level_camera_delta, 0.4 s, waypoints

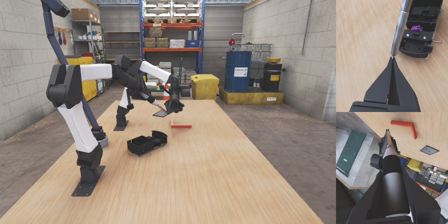R -108 240 1027, 59 48 65, -77 56 29, 36. L -1 342 1098, -8 61 -79, -74 49 46, 2. Camera 498, 0 30 96, 100 1 0

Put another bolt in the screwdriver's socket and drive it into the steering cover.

R500498500515516511490 L500501499500500500498
